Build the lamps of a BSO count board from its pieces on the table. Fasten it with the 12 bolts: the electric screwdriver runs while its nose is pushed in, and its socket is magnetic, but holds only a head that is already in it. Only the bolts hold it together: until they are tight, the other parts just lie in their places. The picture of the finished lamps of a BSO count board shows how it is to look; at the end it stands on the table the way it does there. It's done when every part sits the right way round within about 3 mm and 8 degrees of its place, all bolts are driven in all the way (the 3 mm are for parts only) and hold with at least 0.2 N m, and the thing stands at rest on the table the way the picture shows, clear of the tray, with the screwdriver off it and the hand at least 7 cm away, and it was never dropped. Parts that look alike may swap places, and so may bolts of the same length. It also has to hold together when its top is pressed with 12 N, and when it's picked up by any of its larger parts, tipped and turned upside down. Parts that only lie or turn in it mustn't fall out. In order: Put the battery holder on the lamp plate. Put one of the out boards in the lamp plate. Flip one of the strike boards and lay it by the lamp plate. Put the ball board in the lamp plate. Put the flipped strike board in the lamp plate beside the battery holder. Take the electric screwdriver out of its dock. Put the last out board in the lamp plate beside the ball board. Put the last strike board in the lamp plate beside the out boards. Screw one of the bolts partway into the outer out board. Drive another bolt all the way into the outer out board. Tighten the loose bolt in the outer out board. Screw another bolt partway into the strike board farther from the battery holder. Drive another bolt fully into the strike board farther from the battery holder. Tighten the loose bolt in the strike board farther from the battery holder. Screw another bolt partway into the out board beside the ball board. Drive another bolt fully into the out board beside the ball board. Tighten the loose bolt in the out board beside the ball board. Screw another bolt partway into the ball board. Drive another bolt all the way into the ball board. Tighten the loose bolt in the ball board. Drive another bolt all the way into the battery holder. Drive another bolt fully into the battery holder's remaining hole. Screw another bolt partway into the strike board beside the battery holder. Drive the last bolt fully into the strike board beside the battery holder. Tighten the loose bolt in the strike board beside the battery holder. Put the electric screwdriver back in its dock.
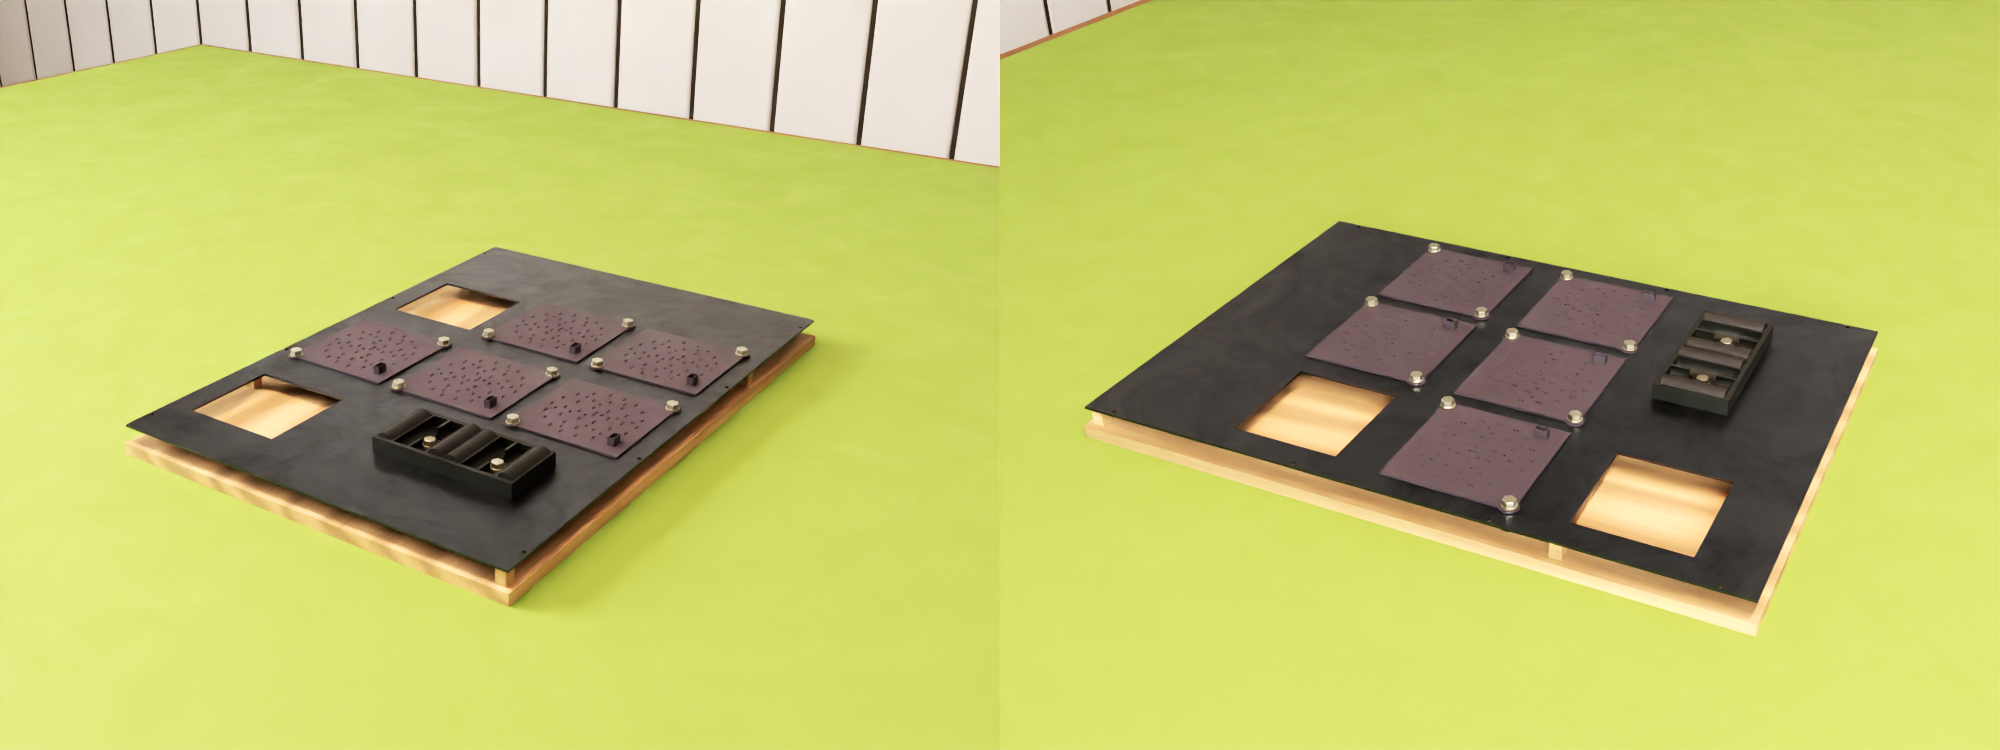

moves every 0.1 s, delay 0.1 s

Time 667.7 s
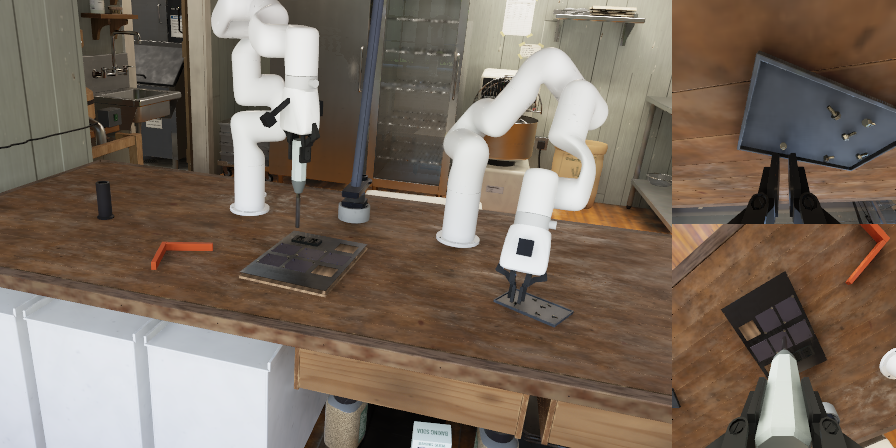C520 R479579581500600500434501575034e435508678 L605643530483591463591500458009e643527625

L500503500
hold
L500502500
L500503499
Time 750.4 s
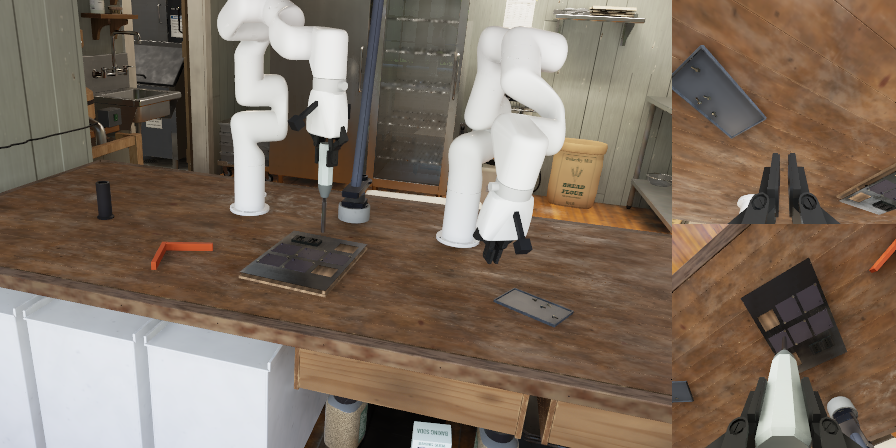C520 R495579575500600499434501575034e441509668 L594619532493596527403500475008e606512611

L543522516503491501500
L544526518502492501500
L534525514501495501500
L526524511501497500500
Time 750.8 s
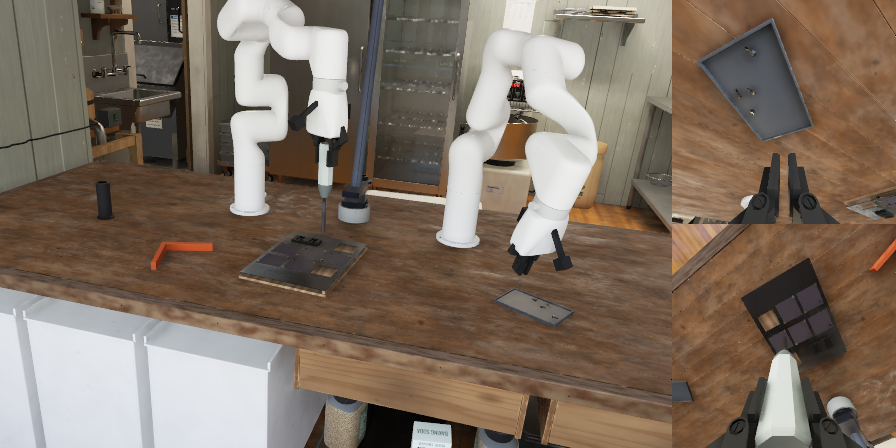C520 R495579575500600499434501575034e441509668 L612629539488595530407500463008e613513610

L516521506e511505493
L510520504500499500500
L504516502500499500500
L502511501
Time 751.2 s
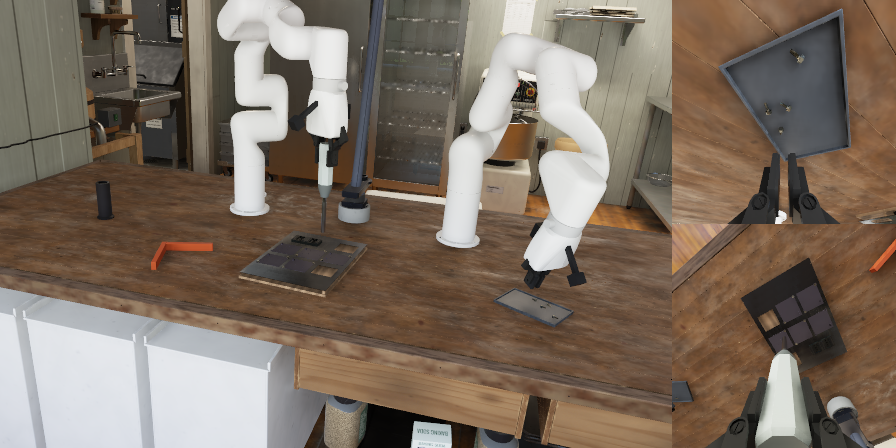C520 R495579575500600499434501575034e441509668 L618638542486594530408500460008e618516607

L500505499
L500502500
hold
hold
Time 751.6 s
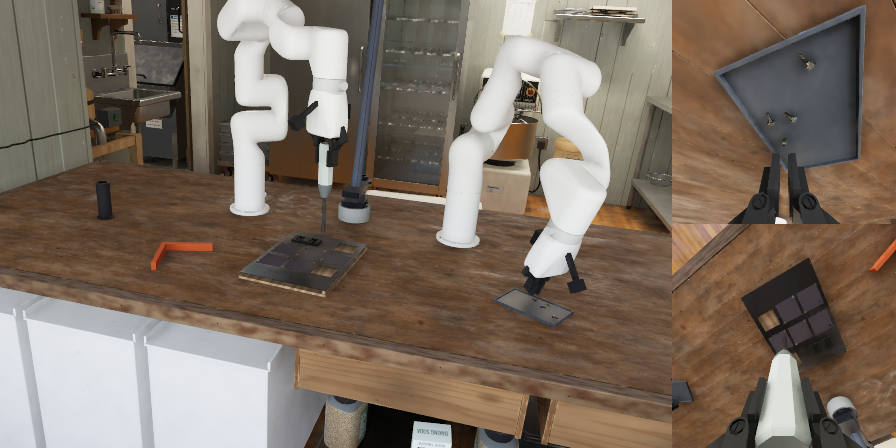C520 R495579575500600499434501575034e441509668 L618641542487594530408500460008e619517607

hold
hold
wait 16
L500500500502501500500
L500502500504503502500
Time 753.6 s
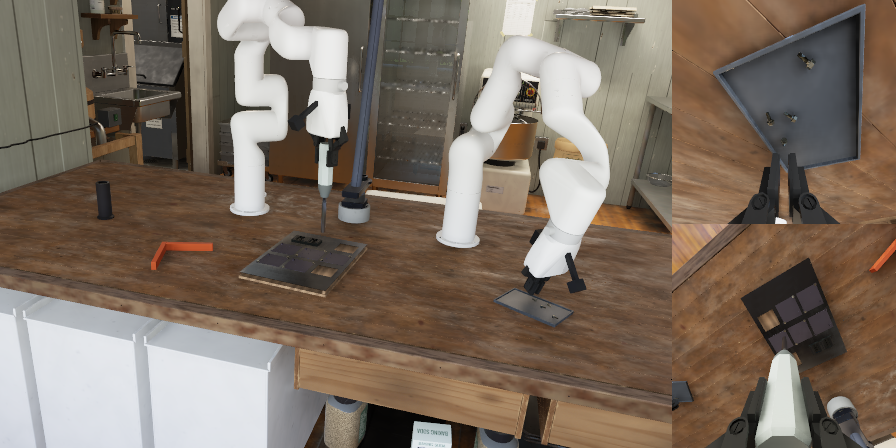C520 R495579575500600499434501575034e441509668 L619641542487594531408500460008e618517607

L501503500505504502500
L501503500505503502500
L500502499504502501500
L501503501
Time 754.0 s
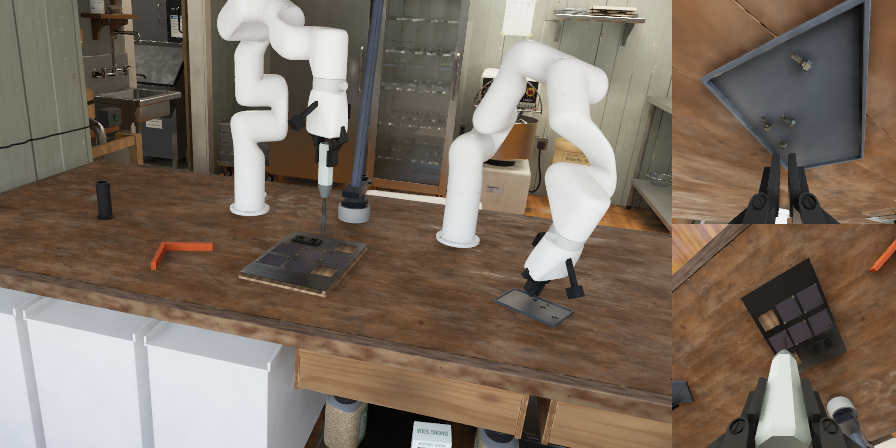C520 R495579575500600499434501575034e441509668 L619642542486591538406500465008e623520603

L500503500
L499503500
L499503500
L500503500
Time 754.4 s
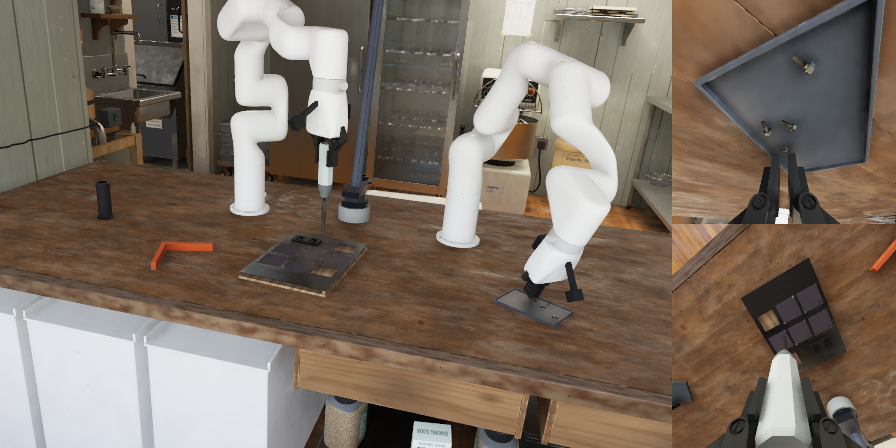C520 R495579575500600499434501575034e441509668 L619643542486591539406501465008e623521602

L500503500
L500502500
L500502500
L500503500
L500500500
hold
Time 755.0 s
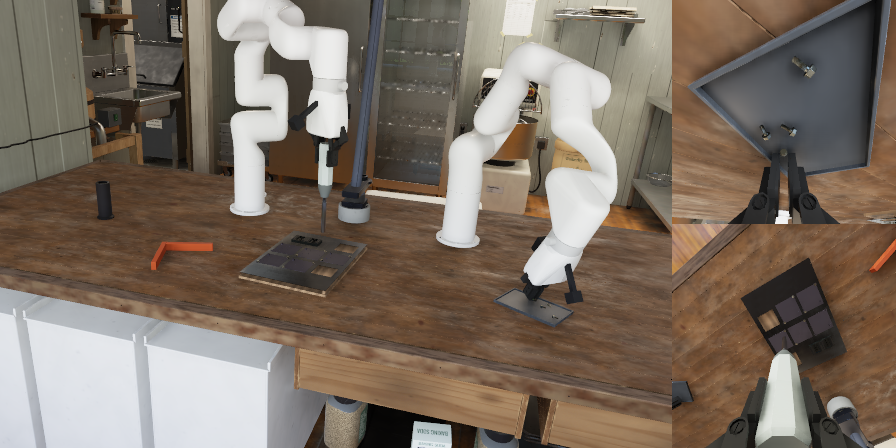C520 R495579575500600499434501575034e441509668 L619644542486591539406501465008e624521602

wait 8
L500501500
L500501500500500501492
hold
L501499500500500500500
L500501500
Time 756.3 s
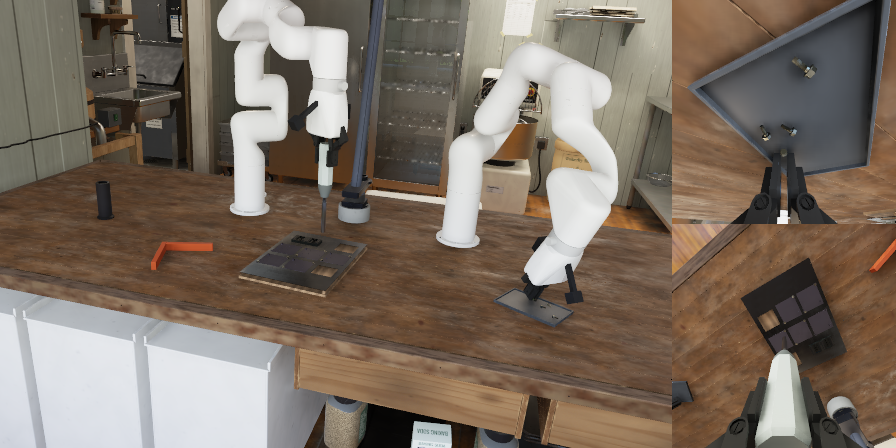C520 R495579575500600499434501575034e441509668 L619644542485591539406500465002e624521602

hold
hold
hold
hold
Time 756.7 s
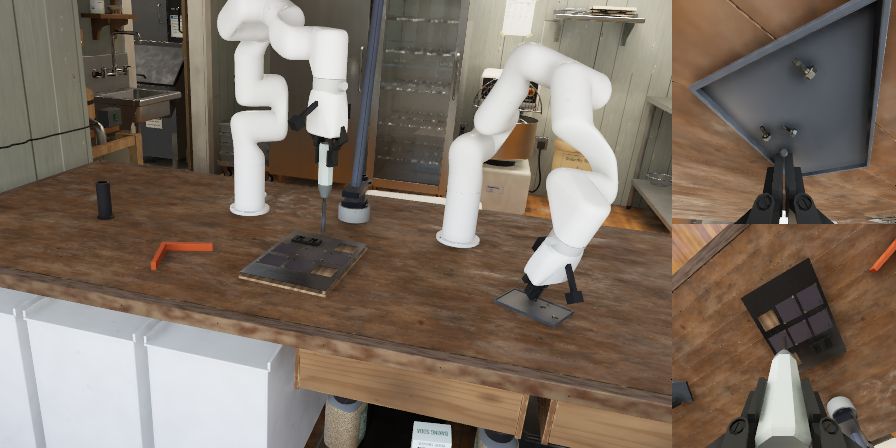C520 R495579575500600499434501575034e441509668 L619644542486591539406500465002e624521602

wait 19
R497499507 L498493500500501500500
R493499515 L495483500500502500500
R489498522 L488475496499505500500
R487498526 L480472495500508500500
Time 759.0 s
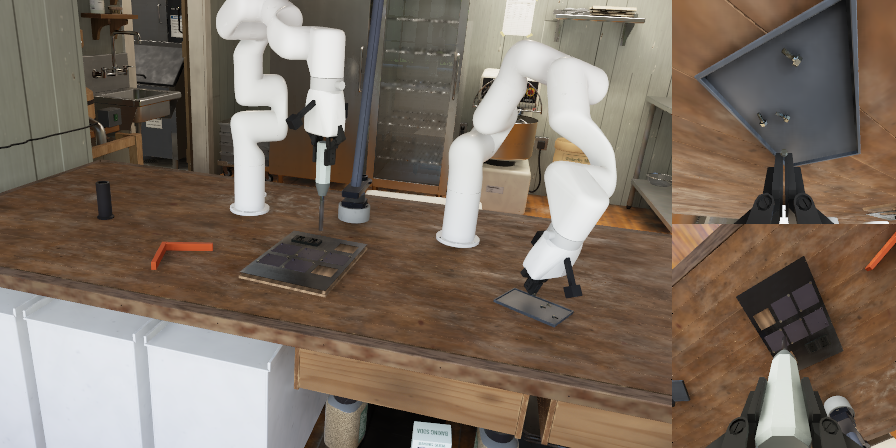C520 R492579581500600499434501575034e439508674 L616638542487591539405500469002e621519604

R486499529 L470470491499512500500
R485499531 L463469489499515500500e478492502
R485499531 L457471489499518500500
R486498530 L456473489499518500500
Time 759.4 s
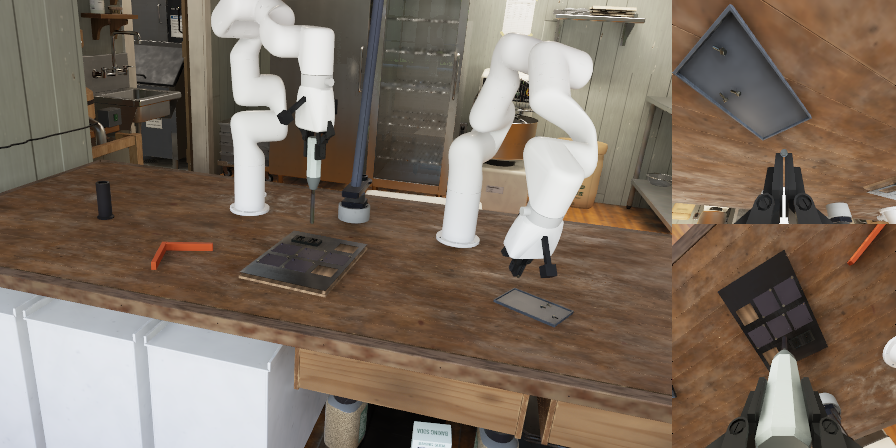C520 R486579594501600498434502575034e432508687 L601625537496592539400500490002e612515606

R487498530 L455475490498519500500
R487498530 L453476491497520500500
R489499525 L453478493497520500500e485498499
R491499518 L452481494496521501500
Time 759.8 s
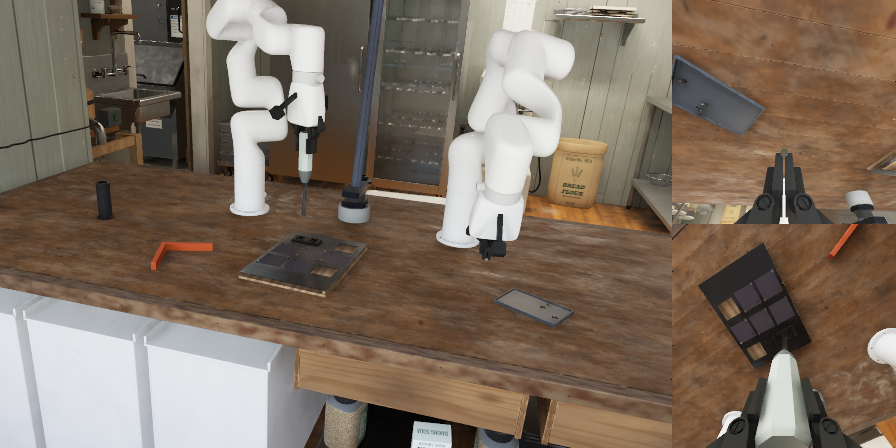C520 R481579605501600499434501575034e428510697 L583616534505593535401500516002e608514606

R494499511 L450484496495523502500
R496499507 L451487498494523502500e488498501
R498499504 L452491501494523503500
L452494503493524505500e488496506
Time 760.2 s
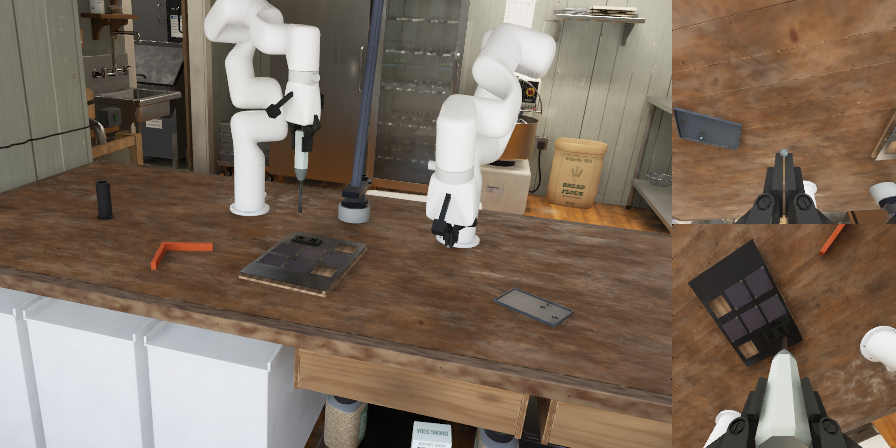C520 R478579610500600499434501575034e425513702 L562609532513596525413500548002e602513605

R500499500 L457497506493523506500
L456498508493523507500
L458500510493522508500e488495515
L460500513494522509500
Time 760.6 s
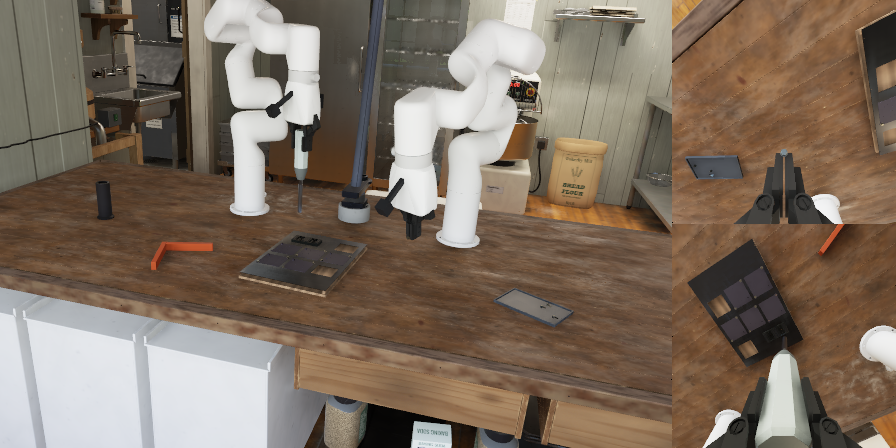C520 R478579610500600499434501575034e425513703 L540608536510599509438499579002e597511610

L462499515494522510500
L464501517494522511500e494495519
L466503519495522512500
L469503521496521512500
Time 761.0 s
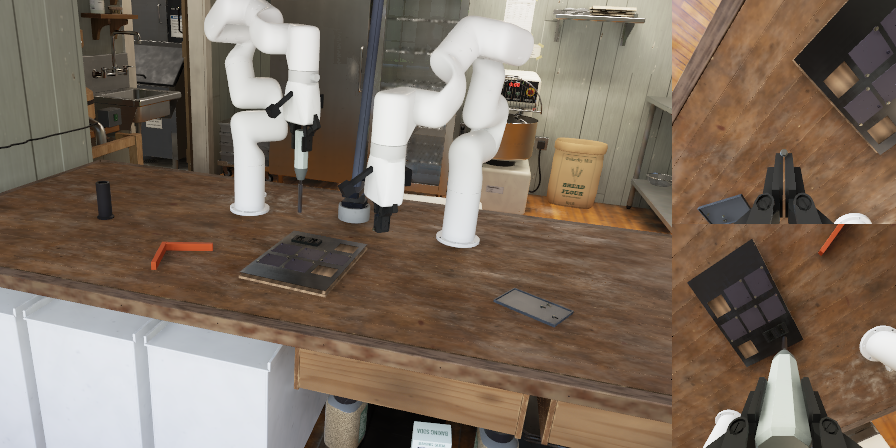C520 R478579610500600499434501575034e425513703 L524608544496600500468499595002e595509616

L470502523497520513500
L469504526499521514500
L472506527500521515500
L474509530500520515500
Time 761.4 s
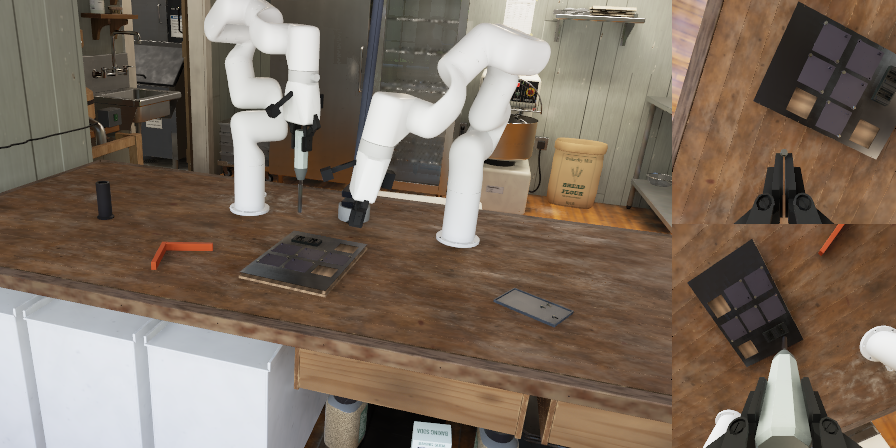C520 R478579610500600499434501575034e425513703 L511609554476597501500498600002e606512611

L475513532501520516500e522514474
L477515533503519516500
L480518534505518515500
L480519536505519515500
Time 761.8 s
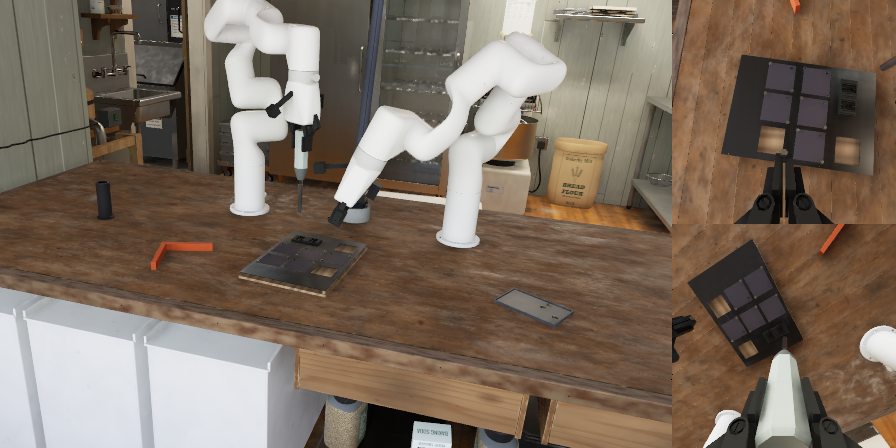C520 R478579610500600499434501575034e425513703 L500615569457589515530498596002e614519599

L481522537506519516500
L483524538508518515500
L485525540509518514500
L484525541509518514500
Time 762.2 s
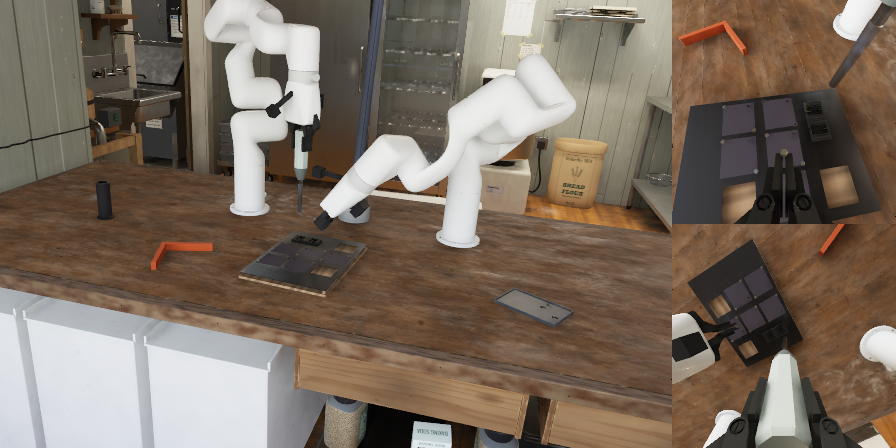C520 R478579610500600499434501575034e425513703 L492624586446575538556498583002e617535580

L485522537508514512500
L486517531506510508500
L486511524504507505500
L487506518502504504500
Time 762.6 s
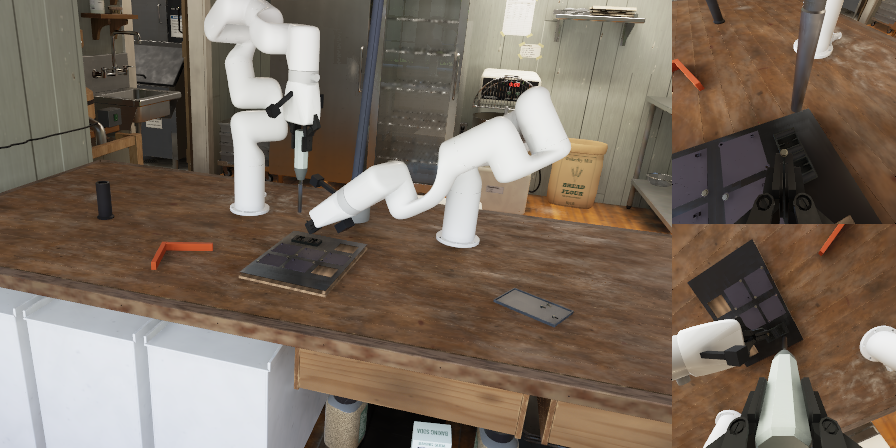C520 R478579610500600499434501575034e425513703 L486632600444563555570499572002e612550568

L490503513501502502500
L493501509
L496500503
hold
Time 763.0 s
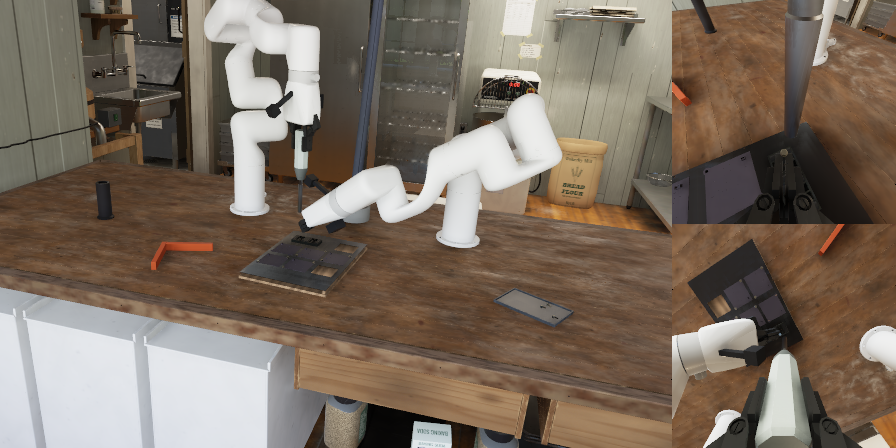C520 R478579610500600499434501575034e425513703 L482633604444561556571500571002e608552566

hold
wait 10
R501501497
R502505493
R501508493
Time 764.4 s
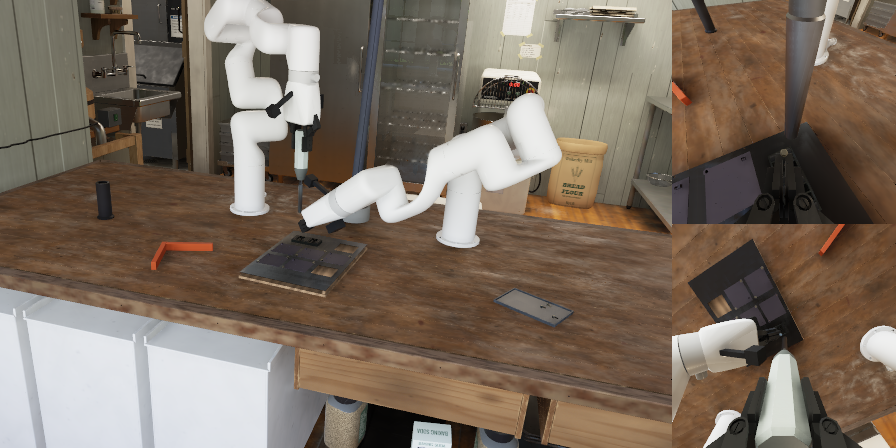C520 R479580609500600499434501575034e425512701 L482633604444561556571500571002e609552566

R501506494
R501504497
R500502499
hold
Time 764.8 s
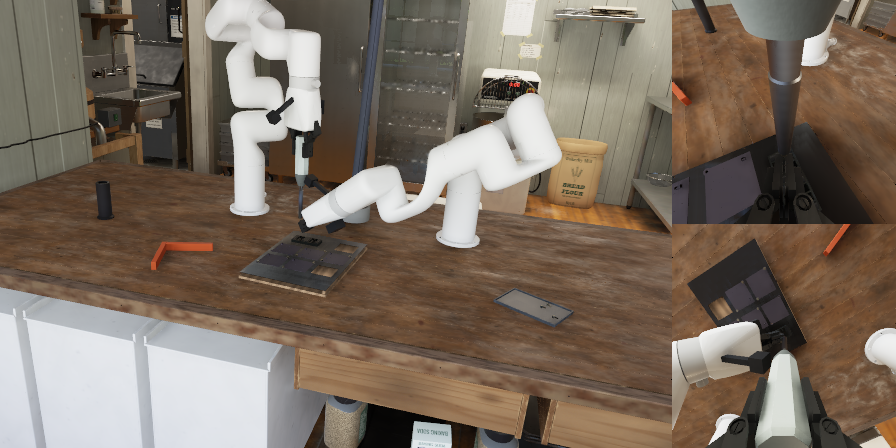C520 R479583607500600499434501575034e426512700 L482633604444561556571500571002e609552566

R500499499
hold
R501500500
hold
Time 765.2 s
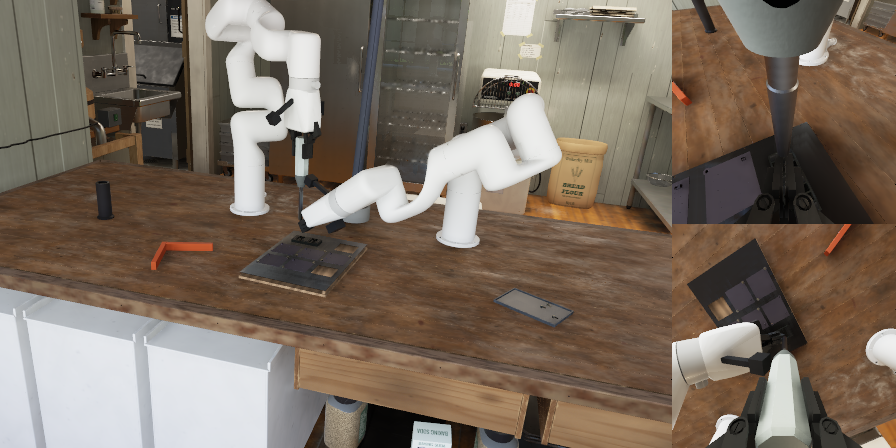C520 R479583606500600499434501575034e426512700 L482633604444561556571500571002e609552566

hold
R500499501
R499499502
R498499501
R498500499
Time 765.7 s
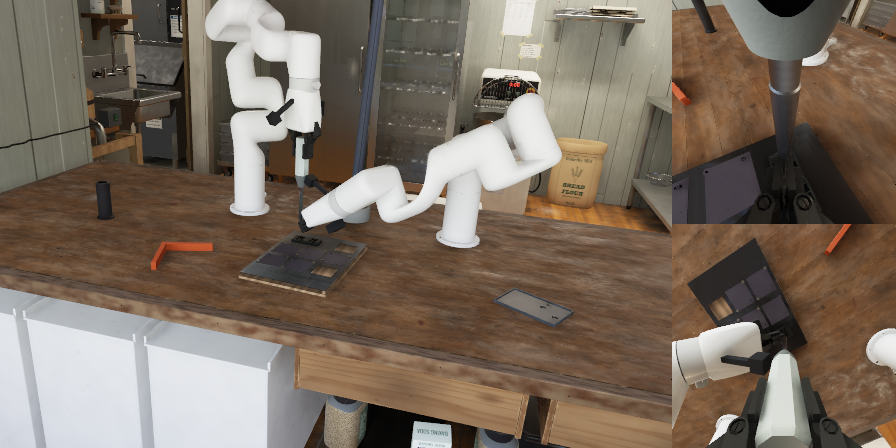C520 R479583607501600498434502575034e426512701 L482633604444561556571500571002e608552566

hold
R500500499 L500499500
R502499499
hold
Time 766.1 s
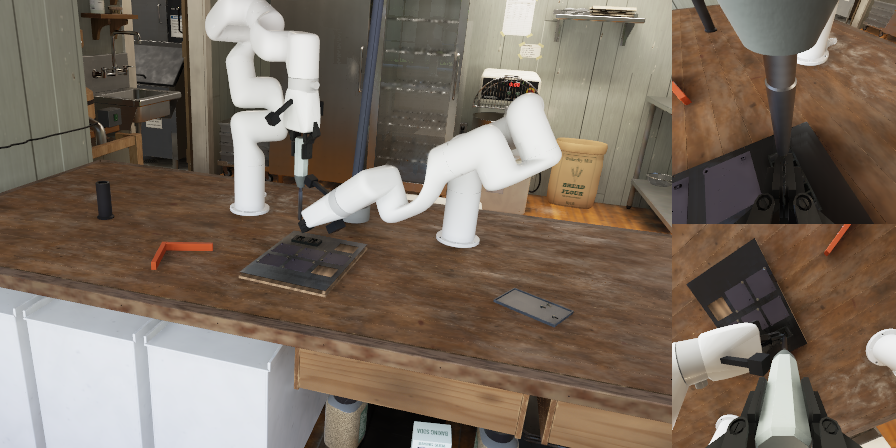C520 R479583607500600499434501575034e426511700 L482633604444561556571500571002e608552566

R502500501500500500500
hold
R500500501
hold
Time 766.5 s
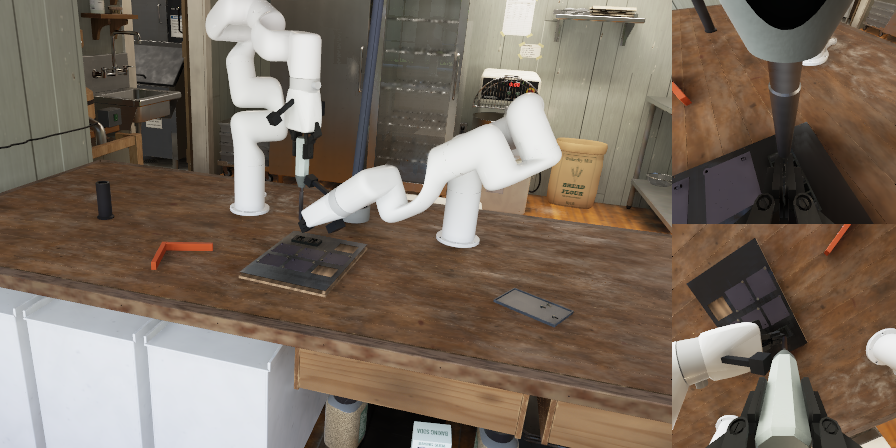C520 R480583607500600499434501575034e426511700 L482633604444561556571500571002e608552566

R499500500
hold
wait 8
R500500500500499500500
R500500500500496500500
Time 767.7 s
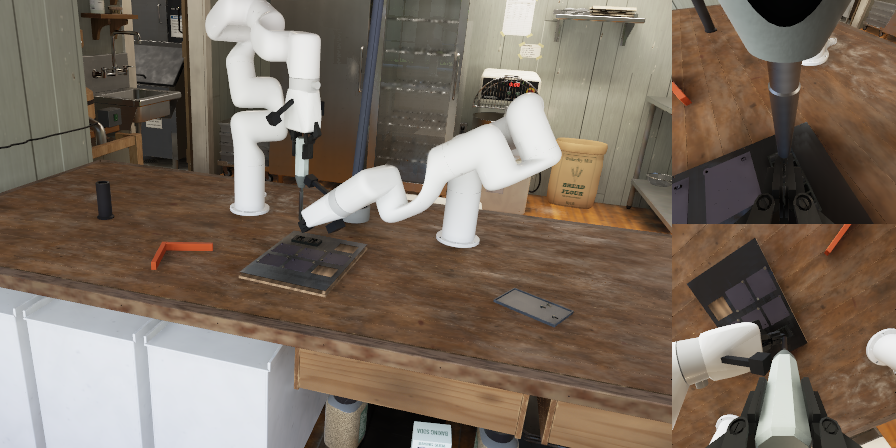C520 R479583607501600499434501575034e426512700 L482633604444561556571500571002e608552566

R501499499500492500500
R501499499501487500500
R500499500500483500500
R500500500500481500500
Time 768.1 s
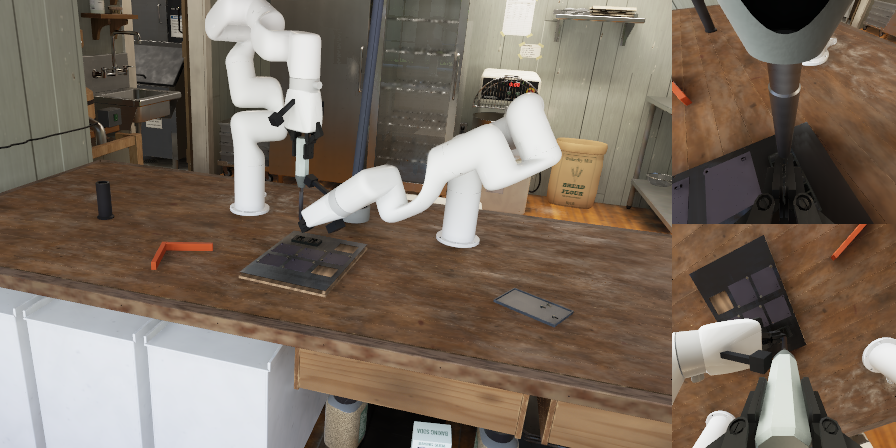C520 R479583606500600500424501564034e425511699 L482633604444561556571500571002e608552566

R500500500500481500500
R500499500500482500500
R500499500500481500500e493500496
R500499500500481500500
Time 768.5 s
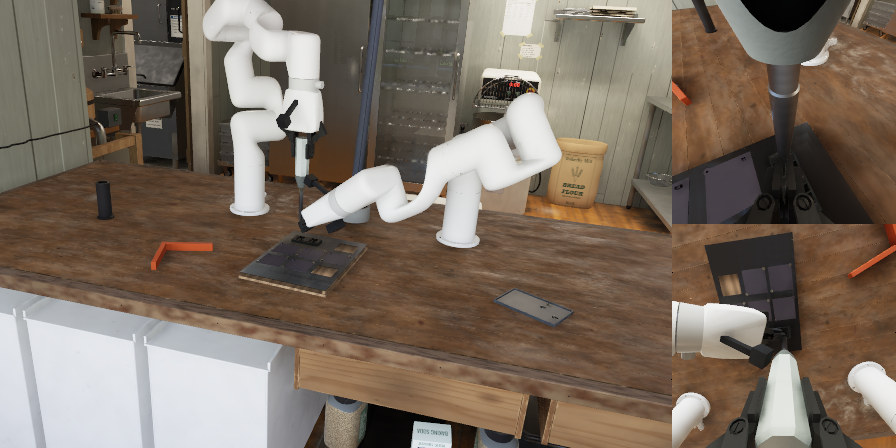C520 R479583607500600499408501539034e423511698 L482632604444561556571500571002e608552566

R500498499500481499500
R501498500500480500500
R500498499500481500500
R500498500500482500500
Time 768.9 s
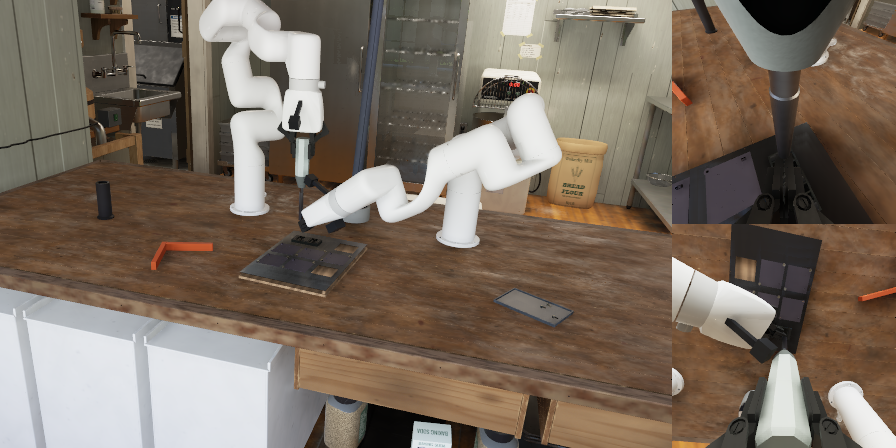C520 R479583606501600500401501511034e422511696 L482632604444561556571500571001e609552566

R500499500500482500500
R500499500500483500500
R500499499500484500500
R500499500500487500500
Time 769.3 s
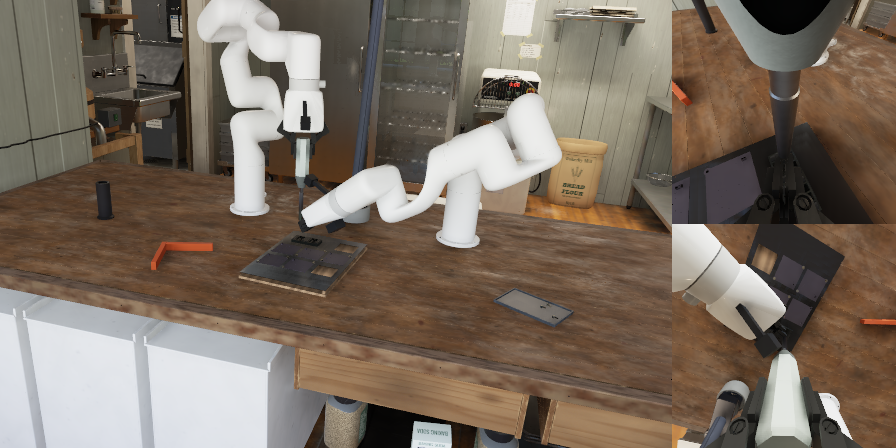C520 R479583606501600500401501484034e421511695 L482632604444561556571500571002e609552566

R500500500500490500500
R500500500500494500500
R500500500500497500500
R500499500
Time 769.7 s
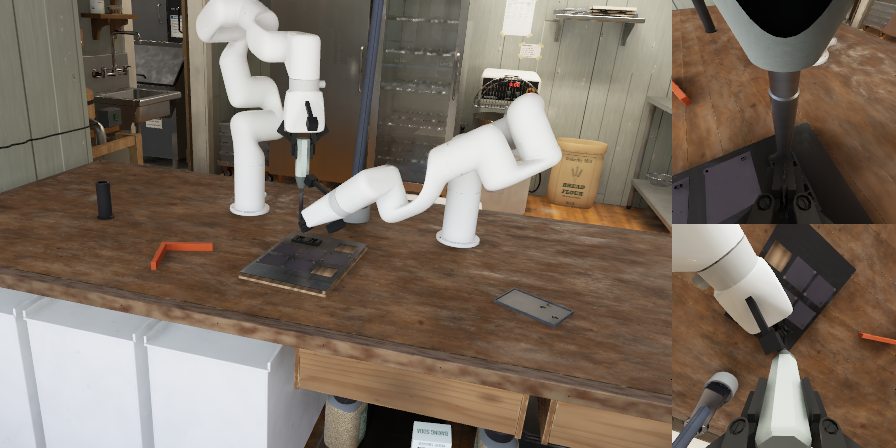C520 R479584606501600500404501471034e420511695 L482633604444561556571500571001e608552566

hold
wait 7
L500501500500500500514
L500501500500500500506
hold
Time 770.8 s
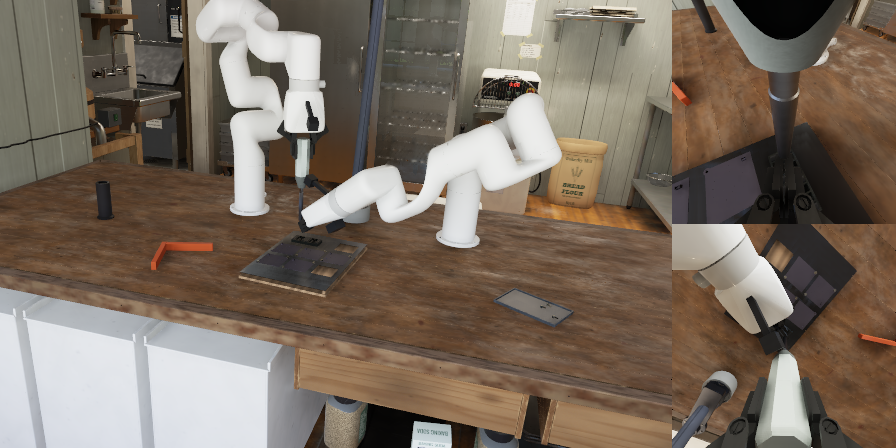C520 R479584606501600500404501471034e420511695 L482633604444561556571500571010e608552566

L500500500
hold
hold
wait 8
L505501496
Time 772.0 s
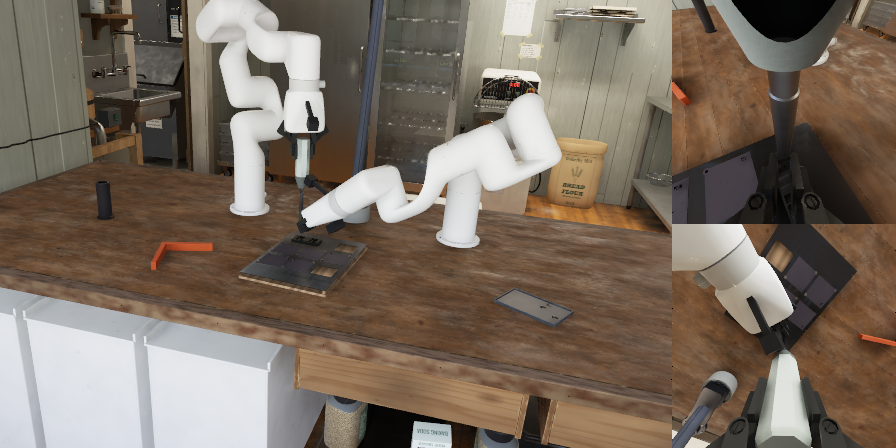C520 R479584606501600500404501471034e420511695 L482633604444561556571500571012e608552566

L512502490
L520504486502500502500
R500499500 L526506487503501504500
R500505500 L526510489504500503500
